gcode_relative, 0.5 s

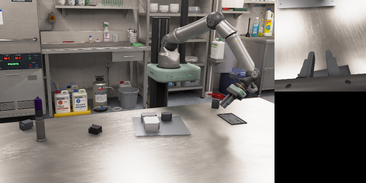R 531 112 91, -11 -67 -74, -99 16 0, 22. Base. Camera 1761 -794 595, -91 30 -29, 31 95 2

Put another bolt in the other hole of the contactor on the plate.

G91 G1 X33.1 Y76.5 Z-45.6 A-16.5 B2.4 C10.9 S22.0
